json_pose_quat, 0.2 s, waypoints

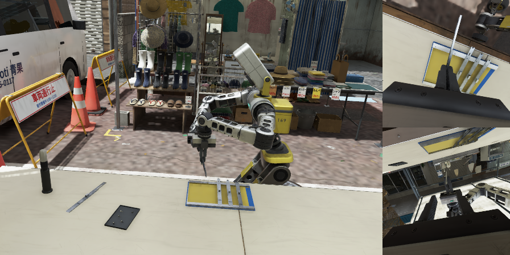R 389 210 910, -12 99 1, -99 -12 1, 46. L 365 379 909, 0 -1 -100, -99 -12 0, 4. Base. Camera 383 1839 1608, 3 -94 -34, -100 -5 5
{"right": {"position": [0.389, 0.210, 0.910], "rotation": [0.468, -0.525, 0.471, 0.533], "gripper": 0.046}, "left": {"position": [0.365, 0.379, 0.909], "rotation": [0.003, 0.749, -0.662, 0.003], "gripper": 0.004}, "base": [0.000, 0.000, 0.000]}

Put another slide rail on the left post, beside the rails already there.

{"right": {"position": [0.387, 0.237, 0.910]}, "left": {"gripper": 0.000}}
